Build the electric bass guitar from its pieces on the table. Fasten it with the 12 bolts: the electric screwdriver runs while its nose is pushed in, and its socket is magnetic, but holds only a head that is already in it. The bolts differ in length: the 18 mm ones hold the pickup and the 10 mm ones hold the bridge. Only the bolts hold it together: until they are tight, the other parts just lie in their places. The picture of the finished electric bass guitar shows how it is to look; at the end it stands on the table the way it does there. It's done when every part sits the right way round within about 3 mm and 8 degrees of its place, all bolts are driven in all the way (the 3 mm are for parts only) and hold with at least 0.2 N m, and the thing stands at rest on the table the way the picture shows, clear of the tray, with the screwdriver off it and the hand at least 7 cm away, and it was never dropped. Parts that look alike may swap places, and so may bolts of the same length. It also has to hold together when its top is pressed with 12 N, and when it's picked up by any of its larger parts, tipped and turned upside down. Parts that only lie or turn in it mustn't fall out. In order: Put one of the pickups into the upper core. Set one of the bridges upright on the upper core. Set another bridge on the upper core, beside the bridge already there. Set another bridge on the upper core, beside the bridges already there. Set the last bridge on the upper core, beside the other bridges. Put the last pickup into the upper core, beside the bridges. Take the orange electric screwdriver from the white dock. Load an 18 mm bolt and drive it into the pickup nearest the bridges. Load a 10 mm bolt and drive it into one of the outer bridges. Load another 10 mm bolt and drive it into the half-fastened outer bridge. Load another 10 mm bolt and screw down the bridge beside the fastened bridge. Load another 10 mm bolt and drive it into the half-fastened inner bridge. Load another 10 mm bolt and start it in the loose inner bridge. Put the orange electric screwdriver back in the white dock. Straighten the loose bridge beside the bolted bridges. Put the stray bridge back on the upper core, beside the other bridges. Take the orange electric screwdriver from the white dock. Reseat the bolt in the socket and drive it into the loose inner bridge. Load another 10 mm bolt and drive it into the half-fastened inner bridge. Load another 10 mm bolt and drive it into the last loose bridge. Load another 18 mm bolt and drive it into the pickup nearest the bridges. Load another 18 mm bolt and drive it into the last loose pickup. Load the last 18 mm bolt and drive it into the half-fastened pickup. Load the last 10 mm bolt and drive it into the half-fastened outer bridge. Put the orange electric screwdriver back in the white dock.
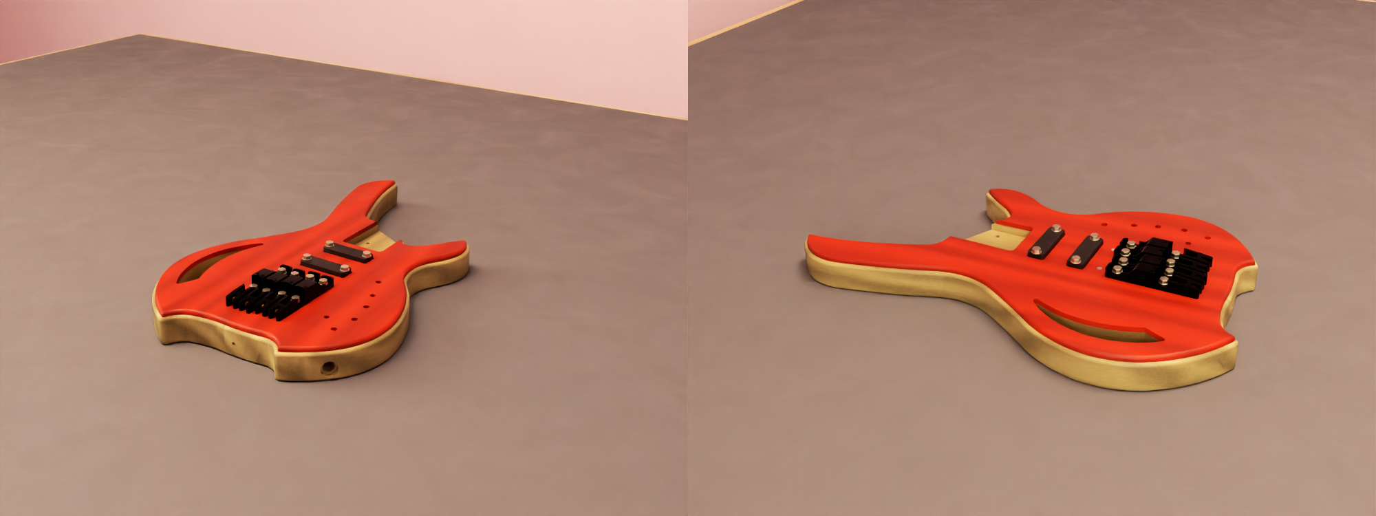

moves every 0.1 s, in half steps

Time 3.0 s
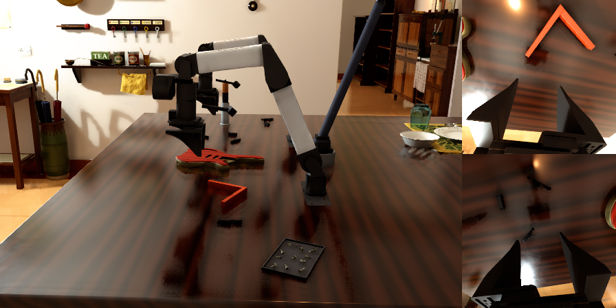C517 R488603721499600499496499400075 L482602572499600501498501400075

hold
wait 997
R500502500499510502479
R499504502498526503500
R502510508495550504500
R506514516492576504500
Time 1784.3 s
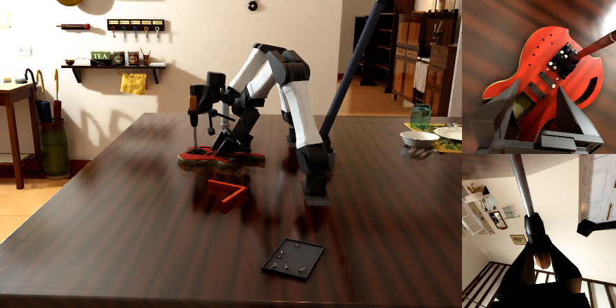C517 R468589652463493407593498463027 L489626643454588487474501597072

hold
hold
hold
hold
hold
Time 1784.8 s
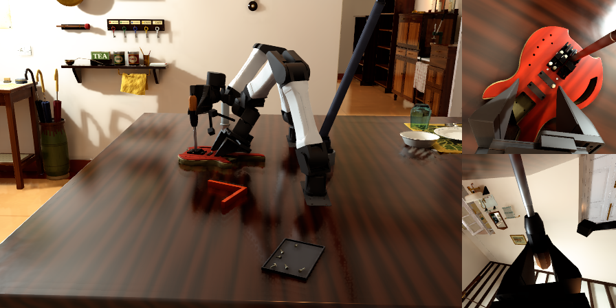C517 R467589652463493407593498463027 L489626643454588487474501597072

hold
hold
hold
hold
hold
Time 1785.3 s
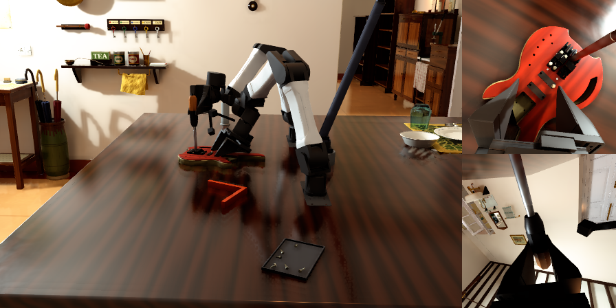C517 R468589652463493407593498463027 L489626643454588487474501597072

hold
hold
hold
hold
hold
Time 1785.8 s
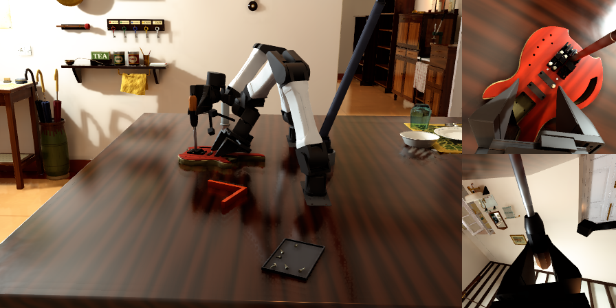C517 R468589652463493407593498463027 L489626643454588487474501597072

hold
hold
hold
hold
hold
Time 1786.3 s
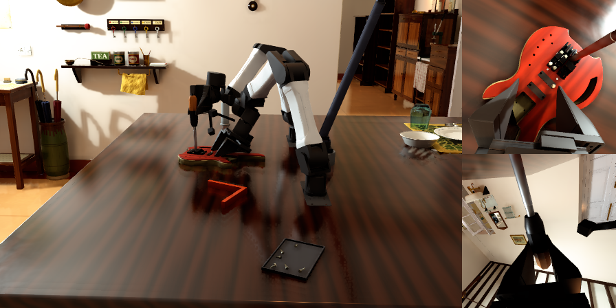C517 R468589652463493407593498463027 L489626643454588487474501597072

hold
hold
hold
hold
hold
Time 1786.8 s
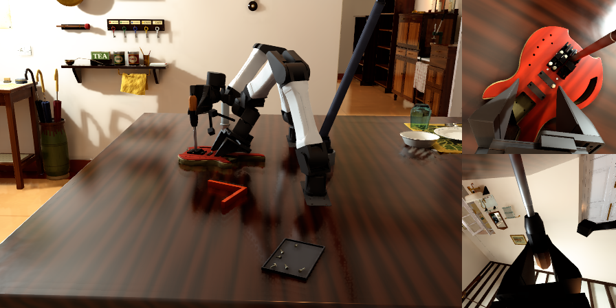C517 R468589652463493407593498463027 L489626643454588487474501597072

hold
hold
hold
hold
hold
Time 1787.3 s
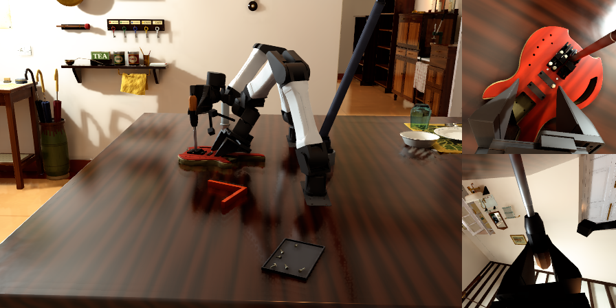C517 R468589652463493407593498463027 L489626643454588487474501597072

hold
hold
hold
hold
hold
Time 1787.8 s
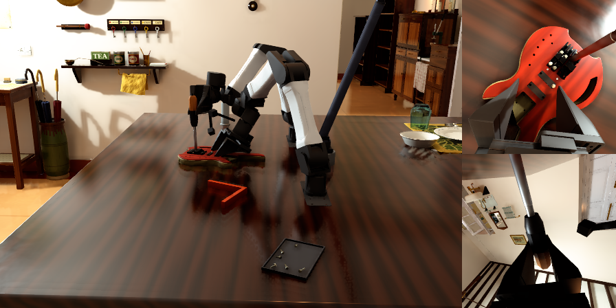C517 R468589652463493407593498463027 L489626643454588487474501597072

hold
hold
hold
hold
hold
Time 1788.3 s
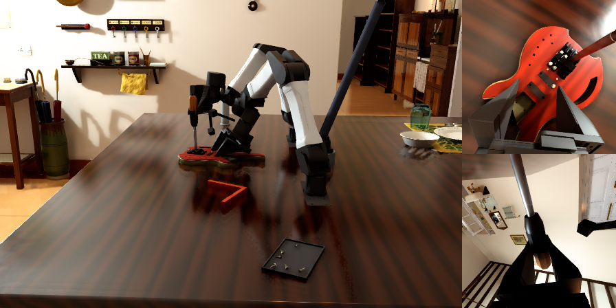C517 R468589652463493407593498463027 L489626643454588487474501597072

hold
hold
hold
hold
hold
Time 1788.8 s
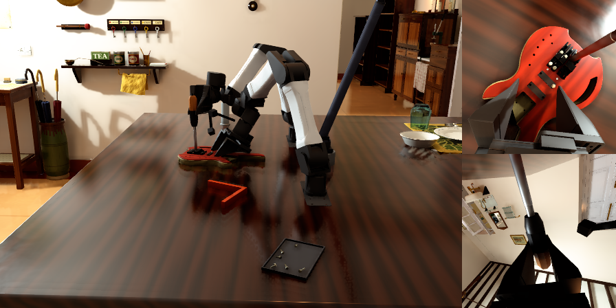C517 R468589652463493407593498463027 L489626643454588487474501597072

hold
hold
hold
hold
hold
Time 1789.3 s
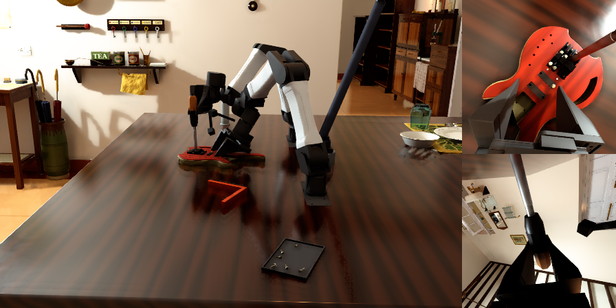C517 R468589652463493407593498463027 L489626643454588487474501597072

hold
hold
hold
R503490499
R501494498501500506500
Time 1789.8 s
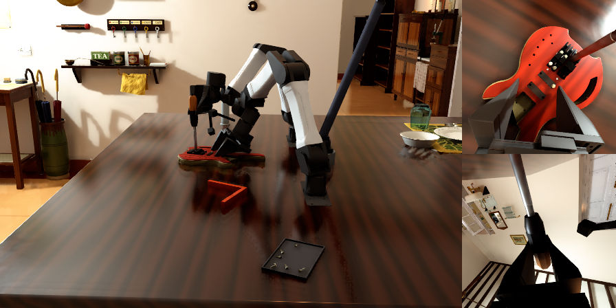C517 R468589652463493407593498463027 L489626643454588487474501597072

R501496498
R501496498503502507500
R501494498503502509500
R503492499505502511500
R504490498505502513500
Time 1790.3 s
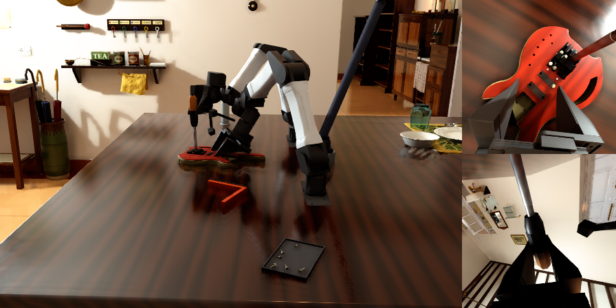C517 R468589651462494408592499462027 L489626643454588487474501597072

R506486499506500516500
R507484497
R508482498505498518500
R509480497505498521500
R509478497505496521500
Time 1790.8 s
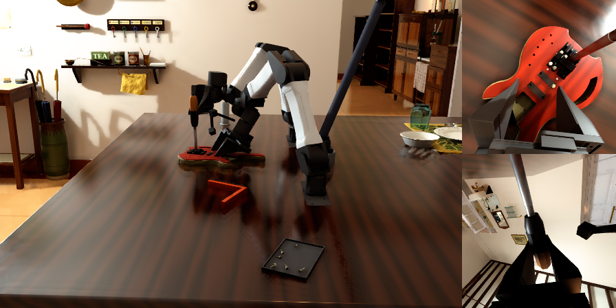C517 R468589651460495409592501460027 L489626643454588487474501597072

R511476495506496523500
R512474496506494523500
R512472496506494526500
R515468496505492528500
R516466494506490531500
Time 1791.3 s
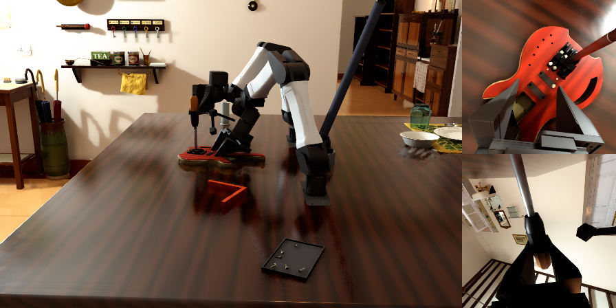C517 R469589651458496409591503458027 L489626643454588487475501597072

R516466494
R517464493506488531500
hold
hold
R515464493
